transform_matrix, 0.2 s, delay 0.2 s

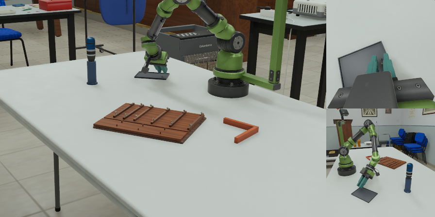R 107 -321 39, -60 -36 -71, -52 85 0, 16. Camera 1341 1396 598, -55 -76 -33, -81 58 2
matrix: -0.604 -0.521 -0.603 0.107 -0.373 0.853 -0.365 -0.321 0.704 0.004 -0.710 0.039; gripper: 0.016

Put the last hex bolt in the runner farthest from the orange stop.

matrix: -0.636 -0.436 -0.637 0.107 -0.312 0.900 -0.305 -0.322 0.706 0.005 -0.708 0.022; gripper: 0.012
